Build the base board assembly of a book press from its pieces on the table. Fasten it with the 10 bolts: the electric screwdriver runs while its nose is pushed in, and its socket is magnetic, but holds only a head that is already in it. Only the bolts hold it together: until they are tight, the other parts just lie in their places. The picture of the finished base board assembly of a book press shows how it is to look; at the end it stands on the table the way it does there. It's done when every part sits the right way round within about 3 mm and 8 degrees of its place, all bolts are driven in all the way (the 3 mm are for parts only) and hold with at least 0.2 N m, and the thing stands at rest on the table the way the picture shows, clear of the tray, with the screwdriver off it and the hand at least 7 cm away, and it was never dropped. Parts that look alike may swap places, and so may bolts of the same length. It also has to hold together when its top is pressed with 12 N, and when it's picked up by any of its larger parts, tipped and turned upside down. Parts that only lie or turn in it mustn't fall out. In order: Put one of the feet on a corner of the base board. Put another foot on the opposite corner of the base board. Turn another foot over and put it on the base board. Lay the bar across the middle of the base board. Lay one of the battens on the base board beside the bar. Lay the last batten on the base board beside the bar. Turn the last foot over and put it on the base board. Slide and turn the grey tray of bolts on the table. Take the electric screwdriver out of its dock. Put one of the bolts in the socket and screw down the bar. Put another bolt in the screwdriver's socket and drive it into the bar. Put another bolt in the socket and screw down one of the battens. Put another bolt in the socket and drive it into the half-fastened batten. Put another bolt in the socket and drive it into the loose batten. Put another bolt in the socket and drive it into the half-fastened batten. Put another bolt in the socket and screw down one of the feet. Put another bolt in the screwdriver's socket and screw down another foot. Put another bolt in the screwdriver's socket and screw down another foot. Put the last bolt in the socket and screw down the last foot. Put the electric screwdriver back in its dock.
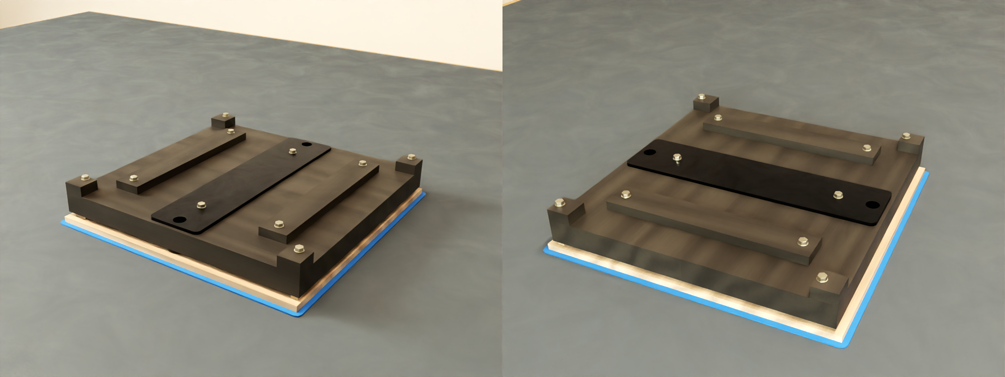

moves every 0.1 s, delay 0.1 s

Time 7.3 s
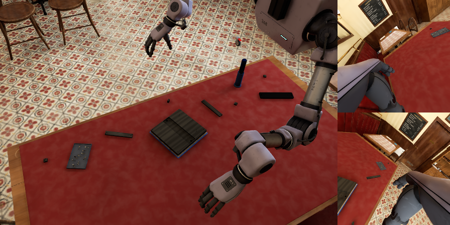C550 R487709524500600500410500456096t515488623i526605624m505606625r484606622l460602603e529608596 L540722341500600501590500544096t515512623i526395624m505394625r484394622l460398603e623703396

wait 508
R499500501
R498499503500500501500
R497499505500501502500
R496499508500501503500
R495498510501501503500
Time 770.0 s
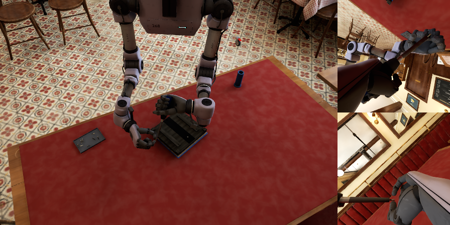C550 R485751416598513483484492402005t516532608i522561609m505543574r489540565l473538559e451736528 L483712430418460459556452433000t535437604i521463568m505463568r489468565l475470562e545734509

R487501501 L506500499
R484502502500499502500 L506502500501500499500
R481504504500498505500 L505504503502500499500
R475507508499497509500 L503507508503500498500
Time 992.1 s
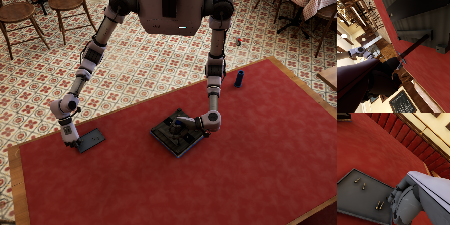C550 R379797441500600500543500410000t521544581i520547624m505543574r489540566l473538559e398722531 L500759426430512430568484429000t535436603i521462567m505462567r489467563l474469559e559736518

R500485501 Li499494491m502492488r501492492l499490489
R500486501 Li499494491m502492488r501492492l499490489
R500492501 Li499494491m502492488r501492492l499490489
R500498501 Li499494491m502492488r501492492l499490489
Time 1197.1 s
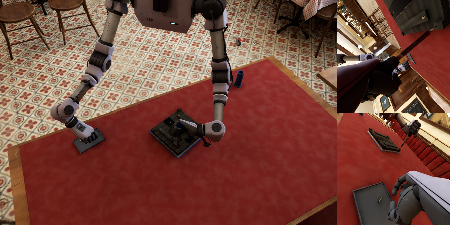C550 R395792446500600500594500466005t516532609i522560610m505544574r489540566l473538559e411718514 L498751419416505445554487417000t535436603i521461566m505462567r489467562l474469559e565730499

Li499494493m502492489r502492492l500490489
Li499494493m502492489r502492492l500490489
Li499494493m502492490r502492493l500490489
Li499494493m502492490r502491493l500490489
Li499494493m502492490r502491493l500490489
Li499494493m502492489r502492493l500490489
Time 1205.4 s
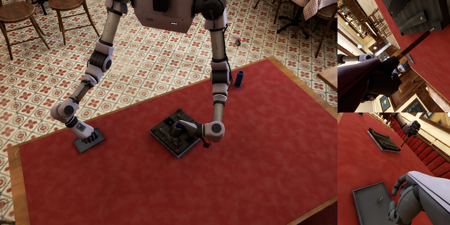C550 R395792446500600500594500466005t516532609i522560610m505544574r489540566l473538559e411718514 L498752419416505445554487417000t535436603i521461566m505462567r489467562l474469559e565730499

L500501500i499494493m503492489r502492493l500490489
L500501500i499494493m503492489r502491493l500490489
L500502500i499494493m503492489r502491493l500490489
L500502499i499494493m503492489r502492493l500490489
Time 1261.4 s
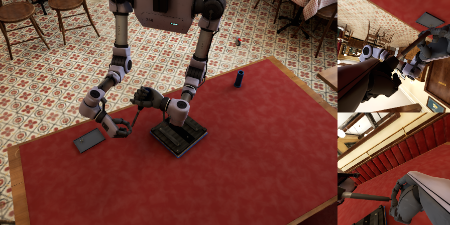C550 R455751432587545522519511402000t515540608i521550609m505544570r489541562l473538556e436729522 L457710445414453481540460418000t535436603i521461566m505462567r489467562l474469559e533734508

Li498494493m503492489r502492493l500490489
L500500500i498494493m503492490r502492493l500490489
Li498493493m503492490r502492493l500490489
Li498493493m503492489r502492493l500490489
Li498494493m503492489r502492492l500490489
Li498494493m503492489r502492492l500490489
Li498494493m503492490r502491493l500490489
Li498494493m503492490r502491493l500490489
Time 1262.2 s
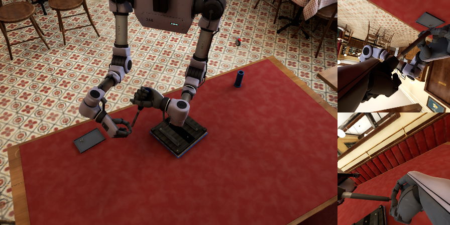C550 R455751432587545522519511402000t515540608i521550609m505544570r489541562l473538556e436729522 L458710445414453481540459418000t534436603i521461566m505462567r489467562l474469559e533734508

Li498494493m503492489r502491493l500490489
Li498494493m503492489r502492493l500490489
Li498494493m503492489r502492493l500490489
Li498494493m503492490r502491493l500490489
Li498494493m503492490r502491493l500490489
Li498494493m503492489r502492493l500490489
Li498494493m503492489r502492492l500490489
Li498494493m503492489r502492492l500490489
Li498494493m503492489r502491493l500490489
Li498494493m503492490r502491493l500490489
Li498494493m503492490r502491493l500490489
Li498494493m503492489r502492493l500490489
Li498494493m503492489r502492493l500490489
Li498494493m503492489r502492493l500490489
Li498494493m503492490r502491493l500490489
Li498494493m503492490r502491493l500490489
Li498494493m503492489r502492493l500490489
Li498494493m503492489r502492492l500490489
Li498494493m503492489r502492492l500490489
Li498494493m503492490r502491493l500490489
Li498494493m503492490r502491493l500490489
Li498494493m503492489r502491493l500490489
Li498494493m503492489r502492493l500490489
Li498494493m503492489r502492493l500490489
Li498494493m503492489r502492493l500490489
Li498494493m503492490r502491493l500490489
Li498494493m503492490r502491493l500490489
Li498494493m503492489r502492493l500490489
Li498494493m503492489r502492492l500490489
Li498494493m503492489r502492492l500490489
Li498494493m503492489r502491493l500490489
Li498494493m503492490r502491493l500490489
Ri500497498 Li498494493m503492490r502491493l500490489
Li498494493m503492489r502492493l500490489
Li498494493m503492489r502492493l500490489
Li498494493m503492489r502492493l500490489
Rt501502499i500498499 Li498494493m503492490r502492493l500490489
Rt500501500i500499500 Li498494493m503492490r502492493l500490489
Rt500499500i500501500 Li498494492m503492489r502492493l500490489
Li498494493m503492489r502492493l500490489
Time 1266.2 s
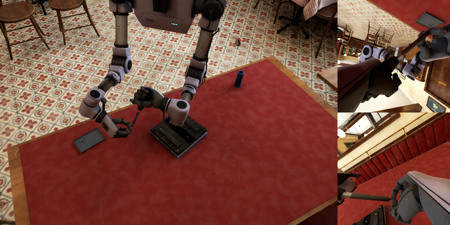C550 R455751432587545522519511402000t515540608i521550609m505544570r489541562l473538556e436729522 L458710445414453481540459418000t534436603i521461566m505462567r489467562l474469559e533734508

Rt500499500i500501500 Li498494493m503492489r502492493l500490489
Rt500498500i500501500 Li498494493m503492490r502492493l500490489
Rt500496500i500504500 Li498494493m503492490r502492493l500490489
Rt500493500i501508500m500500501r500500501l500500501 Li498494493m503492489r502492493l500490489
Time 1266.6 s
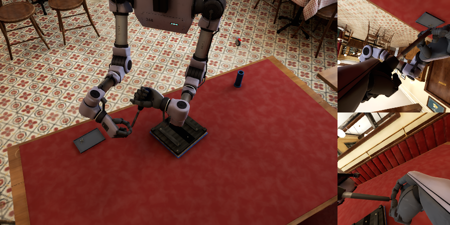C550 R455751432587545522519511402000t515538608i521552609m505544570r489541562l473538556e436729522 L457710445414453481540459418000t534436603i521461566m505462567r489467562l474469559e533734508

Ri501508500m500500503r500499502l500499502 Li498493493m503492489r502492492l500490489
Rt501497500r500499503l500499502 Li498493493m503492489r502492492l500490489
Rm500500502l500499502 Li498494493m503492490r502491493l500490489
Rm500500501 Li498494493m503492490r502491493l500490489
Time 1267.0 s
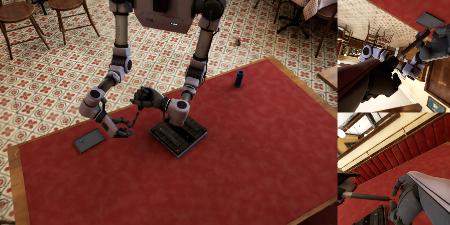C550 R455751432587545522519511402005t515532608i522561609m505544573r489540565l473537559e436729522 L457710445414453481540459418000t534436603i521461566m505462567r489467562l474469559e533734508

R499500499m500500501r500500501l500500501 Li498494493m503492490r502491493l500490489
R494499498 L502501501i498494493m503492489r502492493l500490489
R489498496 L505502501i498494493m503492489r502492493l500490489
R484499497500500502500 L506504501501500499500i498494493m503492489r502491493l500490489
R480502499498499504500 L505505502502499498500i498494493m503492489r502491493l500490489
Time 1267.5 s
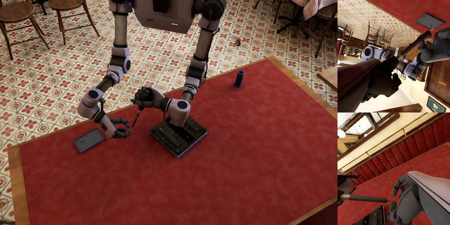C550 R453751431587545522519511402005t516532608i522561609m505544574r489540566l473537560e434728521 L459711445414453481540459418000t534436603i521461566m505462567r489467562l474469559e534734508

R475507502496497508500 L504509504504498497500i498494493m503492489r502492493l500490489
R468512505494495512500 L503513505507497496500i498494493m503492489r502492492l500490489
R462516508493494515500 L504517505509495494500i498494493m503492489r502492492l500490489
R458518509492494517500 L504521506511494492500i498494493m503492490r502491493l500490489
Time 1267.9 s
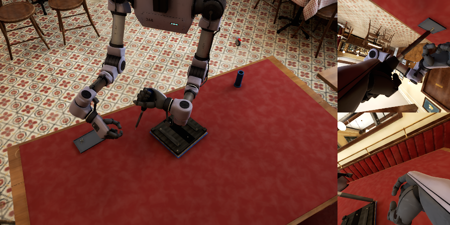C550 R441754432580556522522508403005t516532608i522561609m505544574r489540566l473537560e426727520 L461715447413457476541463417000t534436603i521461566m505462567r489467562l474469559e536735512

R456520509491493518500 L505525509513493491500i498494493m503492490r502491493l500490489
R455520509491493518500 L505528510515492490500i498494493m503492490r502491493l500490489
R456519510491493518500 L504529510516492490500i498494493m503492489r502492493l500490489
R457519510491493519500 L504528509516493490500i498494493m503492489r502492493l500490489
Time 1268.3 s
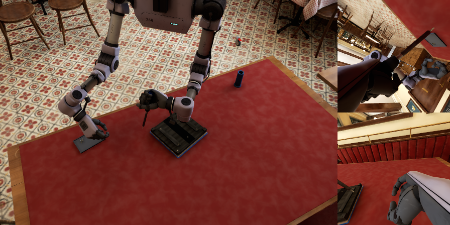C550 R422763436560577521530502405005t516532608i522561609m505544574r489540566l473537560e418725521 L462726449412475460546473415000t534436603i521461566m505462567r489467562l474469559e540736522

R458520510491494518500 L504525508514494491500i498494493m503492489r502491493l500490489
R457520510491494518500 L504523506512494492500i498494493m503492489r502491493l500490489
R458519511491493518500 L502519505509495494500i498494493m503492489r502492493l500490489
R458519511491493519500 L501516503506497496500i498494493m503492489r502492492l500490489
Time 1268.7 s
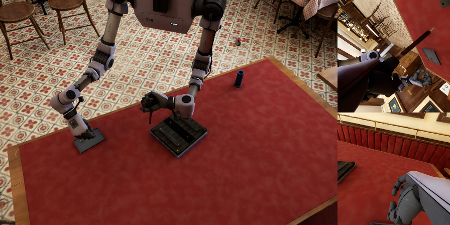C550 R404772440538591515538499408005t516532608i522561609m505544574r489540566l473537560e411725525 L464737452414494450551484415000t534436603i521461566m505462567r489467562l474469559e543736530

R458520511491494519500 L501514501504498497500i498494493m503492489r502492492l500490489
R460522510492494517500 L501514501i498494493m503492490r502491493l500490489
R469525508494495513500 L500514501i498493493m503492490r502491493l500490489
R481526505496497509500 L499512500501500499500i498494493m503492489r502491493l500490489
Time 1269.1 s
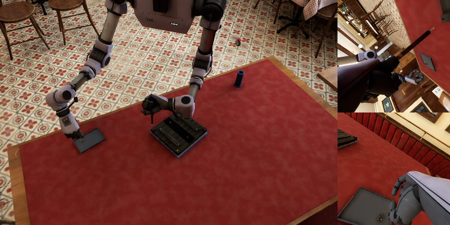C550 R382782445508600503549499413005t516532608i522561609m505544574r489540566l473537560e406725530 L465746453416503446554489416000t534436603i521461566m505462567r489467562l474469559e543736532

R491523502 L500510499i498494493m503492489r502492493l500490489
R498517500499499502500 L500507499i498494493m503492489r502492493l500490489
R500508499 L500504500i498494493m503492489r502492493l500490489
L500501500i498494493m503492489r502491493l500490489
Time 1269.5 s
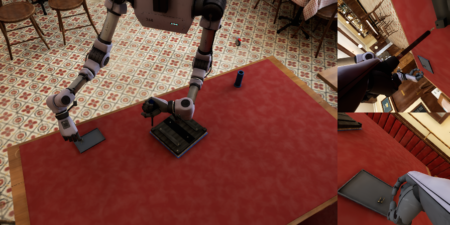C550 R377791446500600500552500414005t516532608i522561609m505544574r489540566l473537560e405724530 L465750453416504446554489416000t534436603i521461566m505462567r489467562l474469559e543736532

Li498494493m503492490r502491493l500490489
Li498494493m503492490r502492493l500490489
Li498494493m503492489r502492492l500490489
Li498494493m503492489r502492492l500490489
Li498494493m503492489r502491493l500490489
Li498494493m503492489r502491493l500490489
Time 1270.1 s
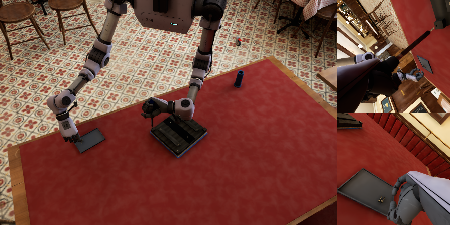C550 R377792446499600500552500415005t516532608i522561609m505544574r489540566l473537560e406724529 L465751453416504446554489416000t534436603i521461566m505462567r489467562l474469559e543736532

Li498494493m503492489r502491493l500490489
Li498494493m503492489r502492493l500490489
Li498494493m503492489r502492493l500490489
L500500500500500500500i498494493m503492489r502492493l500490489
Li498494493m503492489r502491493l500490489
Li498494493m503492489r502491493l500490489
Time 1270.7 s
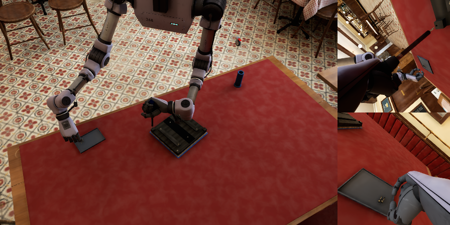C550 R377792446499600500552500415005t516532608i522561609m505544574r489540566l473537560e406724529 L465751453416504446554489416000t534436603i521461566m505462567r489467562l474469559e543736532

Li498494493m503492489r502492493l500490489
Li498494493m503492489r502492492l500490489
Li498494493m503492489r502492492l500490489
Li498494493m503492490r502491493l500490489
Li498494493m503492490r502491493l500490489
Li498494493m503492489r502491493l500490489
Li498494493m503492489r502492493l500490489
Li498494493m503492489r502492493l500490489
Li498494493m503492489r502492493l500490489
Li498494493m503492489r502492493l500490489
Li498494493m503492490r502492493l500490489
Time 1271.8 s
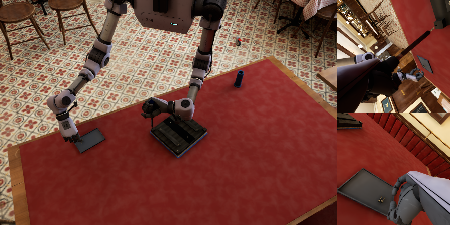C550 R377792446499600500552500415005t516532608i522561609m505544574r489540566l473537560e406724529 L465751453416503446554489416000t534436603i521461566m505462567r489467562l474469559e543736532

Li498494493m503492490r502492493l500490489
Li498494493m503492489r502492493l500490489
Li498494493m503492489r502492493l500490489
Li498494493m503492489r502492493l500490489
Li498494493m503492489r502492493l500490489
Li498494493m503492489r502492492l500490489
Li498494493m503492489r502492492l500490489
Li498494493m503492490r502491493l500490489
Li498494493m503492490r502491493l500490489
Li498494493m503492489r502491493l500490489
Li498494493m503492489r502492493l500490489
Li498494493m503492489r502492493l500490489
Li498494493m503492489r502491493l500490489
Li498494493m503492489r502491493l500490489
Li498494493m503492489r502492493l500490489
Li498494493m503492489r502492492l500490489
Li498494493m503492490r502492492l500490489
Li498494493m503492490r502491493l500490489
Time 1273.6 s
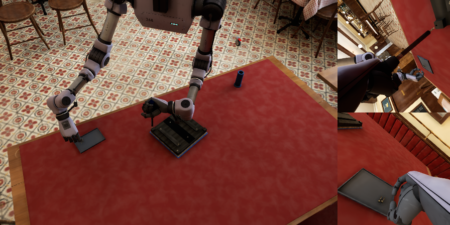C550 R377792446499600500552500415005t516532608i522561609m505544574r489540566l473537560e406724529 L465751453416503446554489416000t534436603i521461566m505462567r489467562l474469559e543736532

Li498494493m503492489r502491493l500490489
Li498494493m503492489r502491493l500490489
Li498494493m503492489r502492493l500490489
Li498494493m503492489r502492493l500490489
Li498494493m503492490r502492493l500490489
Li498494493m503492490r502491493l500490489
Li498494493m503492489r502491493l500490489
Li498494493m503492489r502492493l500490489
Li498494493m503492489r502492492l500490489
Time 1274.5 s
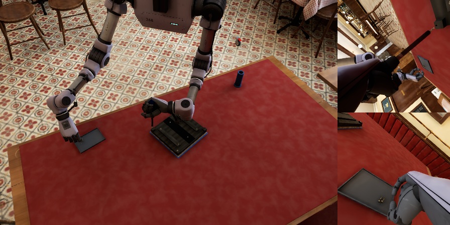C550 R377792446499600500552500415005t516532608i522561609m505544574r489540566l473537560e406724529 L465751453416503446554489416000t534436603i521461566m505462567r489467562l474469559e543736532

Li498494493m503492489r502492492l500490489
Li498494493m503492489r502491493l500490489
L501501500i498494493m503492490r502491493l500490489
L501503500i498494493m503492490r502491493l500490489
L501503500i498494493m503492489r502492493l500490489
L500502500i498494493m503492489r502492493l500490489
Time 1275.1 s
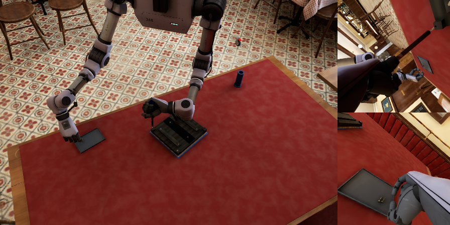C550 R377792446499600500552500415005t516532608i522561609m505544574r489540566l473537560e406724529 L465751453416503446554489416000t534436603i521461566m505462567r489467562l474469559e543736532

L500502500i498494493m503492489r502492493l500490489
Li498494493m503492489r502491493l500490489
L500501500i498494493m503492489r502491493l500490489
L500502500i498494493m503492489r502492493l500490489
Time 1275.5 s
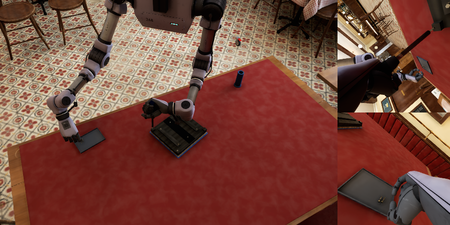C550 R377792446499600500552500415005t516532608i522561609m505544574r489540566l473537560e406724529 L465752453416503446554489416000t534436603i521461566m505462567r489467562l474469559e543736532

L500502500i498494493m503492489r502492492l500490489
L500502499i498494493m503492489r502492492l500490489
L499502499i498494493m503492489r502491493l500490489
Li498494493m503492490r502491493l500490489
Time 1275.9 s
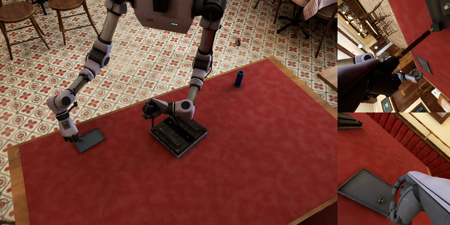C550 R377792446499600500552500415005t516532608i522561609m505544574r489540566l473537560e406724529 L465753453416503446554489416000t534436603i521461566m505462567r489467562l474469559e543736531

L499501500i498494493m503492490r502491493l500490489
L500501500i498494493m503492489r502492493l500490489
Li498494493m503492489r502492493l500490489
Li498494493m503492489r502492493l500490489
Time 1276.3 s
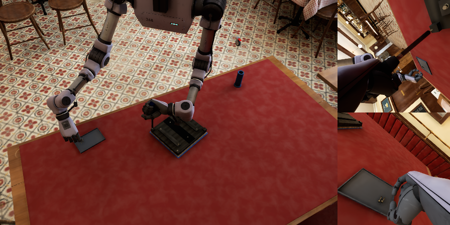C550 R377792446499600500552500415005t516532608i522561609m505544574r489540566l473537560e406724529 L465754453416503446554489416000t534436603i521461566m505462567r489467562l474469559e543736531

L500500500i498494493m503492489r502492493l500490489
Li498494493m503492489r502492493l500490489
Li498494493m503492490r502492493l500490489
Li498494493m503492490r502492493l500490489
Li498494493m503492489r502492492l500490489
Li498494493m503492489r502492492l500490489
Li498494493m503492489r502491493l500490489
Li498494493m503492490r502491493l500490489
Li498494493m503492490r502491493l500490489
Li498494493m503492489r502492493l500490489
Li498494493m503492489r502492493l500490489
Li498494493m503492489r502491493l500490489
Li498494493m503492489r502491493l500490489
Li498494493m503492489r502492493l500490489
Li498494493m503492489r502492492l500490489
Li498494493m503492489r502492492l500490489
Li498494493m503492489r502491493l500490489
Li498494493m503492490r502491493l500490489
Li498494493m503492490r502491493l500490489
Li498494493m503492489r502492493l500490489
Li498494493m503492489r502492493l500490489
Li498494493m503492489r502492493l500490489
Li498494493m503492489r502491493l500490489
Li498494493m503492489r502491493l500490489
Li498494493m503492489r502492493l500490489
Li498494493m503492489r502492492l500490489
Li498494493m503492489r502492492l500490489
Li498494493m503492489r502491493l500490489
Li498494493m503492490r502491493l500490489
Li498494493m503492490r502491493l500490489
Li498494493m503492489r502492493l500490489
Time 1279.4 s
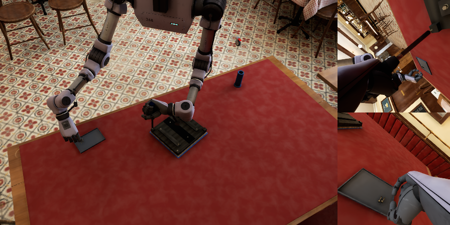C550 R377792446499600500552500415005t516532608i522561609m505544574r489540566l473537560e406724529 L465754453416503446554489416000t534436603i521461566m505462567r489467562l474469559e543736531

Li498494493m503492489r502492493l500490489
Li498494493m503492489r502492493l500490489
Li498494493m503492489r502491493l500490489
Li498494493m503492489r502491493l500490489
Li498494493m503492489r502492493l500490489
Li498494493m503492489r502492492l500490489
Li498494493m503492489r502492492l500490489
Li498494493m503492490r502491493l500490489
Li498494493m503492490r502491493l500490489
Li498494493m503492489r502491493l500490489
Li498494493m503492489r502492493l500490489
Li498494493m503492489r502492493l500490489
Li498494493m503492489r502492493l500490489
Li498494493m503492489r502491493l500490489
Li498494493m503492489r502492493l500490489
Li498494493m503492489r502492493l500490489
Li498494493m503492489r502492492l500490489
L500500500i498494493m503492490r502492492l500490489
L500502500i498494493m503492490r502491493l500490489
L500504500i498494493m503492489r502491493l500490489
L500505500i498494493m503492489r502491493l500490489
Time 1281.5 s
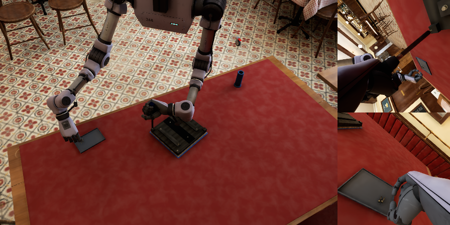C550 R377792446499600500552500415005t516532608i522561609m505544574r489540566l473537560e406724529 L465755453416503446554489416000t534436603i521461566m505462567r489467562l474469559e543736531

L500505500i498494493m503492489r502492493l500490489
Li498494493m503492489r502492493l500490489
Li498494493m503492490r502491493l500490489
Li498494493m503492489r502491493l500490489
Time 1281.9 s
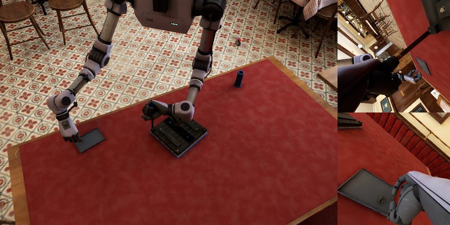C550 R377792446499600500552500415005t516532608i522561609m505544574r489540566l473537560e406724529 L465756453416504446554489416000t534436603i521461566m505462567r489467562l474469559e543736531

Li498494493m503492489r502492493l500490489
Li498494493m503492489r502492492l500490489
L501504501i498494493m503492489r502492492l500490489
L501505501i498494493m503492489r502491493l500490489
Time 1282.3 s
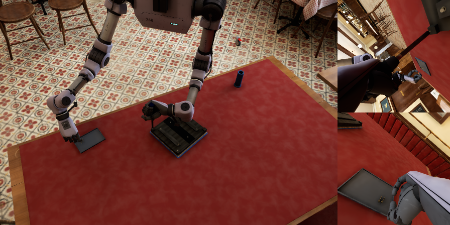C550 R377792446499600500552500415005t516532608i522561609m505544574r489540566l473537560e406724529 L464756453416504446554489416000t534436603i521461566m505462567r489467562l474469559e543736531

Li498494493m503492490r502491493l500490489
Li498494493m503492490r502491493l500490489
Li498494493m503492489r502491493l500490489
L501504501i498494493m503492489r502491493l500490489
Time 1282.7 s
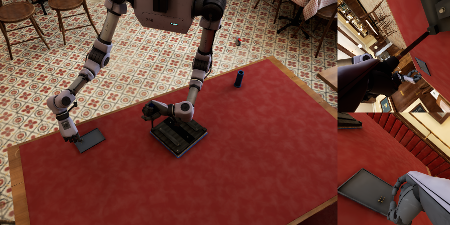C550 R377792446499600500552500415005t516532608i522561609m505544574r489540566l473537560e406724529 L465756453416504445554489416000t534436603i521461566m505462567r489467562l474469559e543736531

Li498494493m503492489r502492493l500490489
Li498494493m503492489r502492493l500490489
Li498494493m503492489r502492492l500490489
L501504501i498494493m503492489r502492493l500490489
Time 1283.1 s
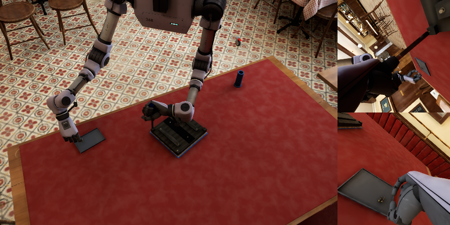C550 R377792446499600500552500415005t516532608i522561609m505544574r489540566l473537560e406724529 L465756453416504445554490416000t534436603i521461566m505462567r489467562l474469559e543736531

Li498494493m503492489r502491493l500490489
Li498494493m503492490r502491493l500490489
Li498494493m503492489r502491493l500490489
L501504501i498494493m503492489r502492493l500490489
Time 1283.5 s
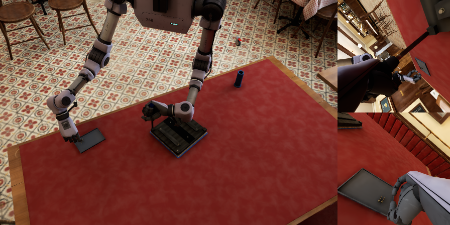C550 R377792446499600500552500415005t516532608i522561609m505544574r489540566l473537560e406724529 L464756453416505445554490416000t534436603i521461566m505462567r489467562l474469559e543736531

Li498494493m503492489r502492493l500490489
Li498494493m503492489r502492493l500490489
Li498494493m503492489r502491493l500490489
L501504502i498494493m503492489r502491493l500490489
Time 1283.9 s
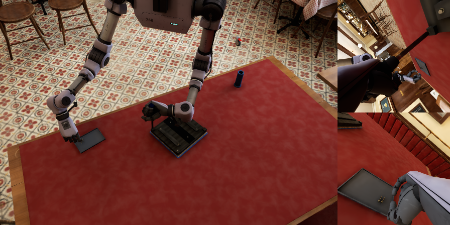C550 R377792446499600500552500415005t516532608i522561609m505544574r489540566l473537560e406724529 L464757453416505445554490416000t534436603i521461566m505462567r489467562l474469559e543736531

Li498494493m503492489r502492493l500490489
Li498494492m503492489r502492492l500490489
Li498494493m503492489r502492492l500490489
L501504501i498494493m503492490r502491493l500490489
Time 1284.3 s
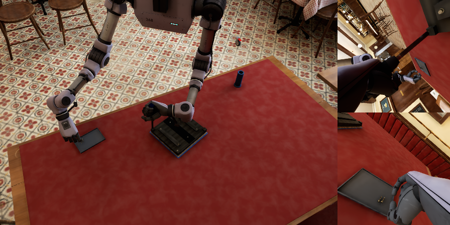C550 R377792446499600500552500415005t516532608i522561609m505544574r489540566l473537560e406724529 L464757453416504445554490416000t534436603i521461566m505462567r489467562l474469559e543736531

Li498494493m503492490r502491493l500490489
Li498494493m503492490r502491493l500490489
Li498494493m503492489r502491493l500490489
L501504501i498494493m503492489r502491493l500490489
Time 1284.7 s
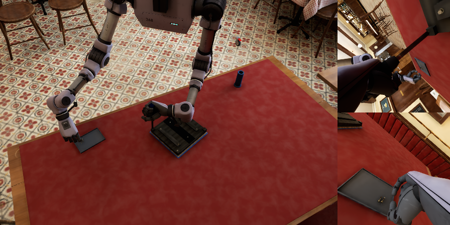C550 R377792446499600500552500415005t516532608i522561609m505544574r489540566l473537560e406724529 L464757453416505445554490416000t534436603i521461566m505462567r489467562l474469559e543736531

Li498494493m503492489r502492493l500490489
Li498494493m503492489r502492493l500490489
Li498494493m503492489r502492492l500490489
L501504502i498494493m503492489r502492493l500490489
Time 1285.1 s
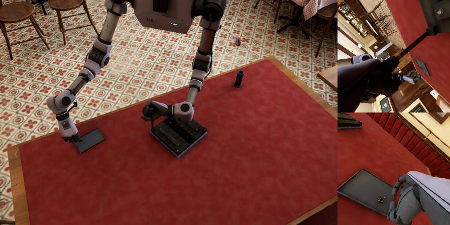C550 R377792446499600500552500415005t516532608i522561609m505544574r489540566l473537560e406724529 L464757453416505445554490416000t534436603i521461566m505462567r489467562l474469559e543736531

Li498494493m503492490r502491493l500490489
Li498494493m503492490r502491493l500490489
L501504501i498494493m503492489r502491493l500490489
Li498494493m503492489r502492493l500490489
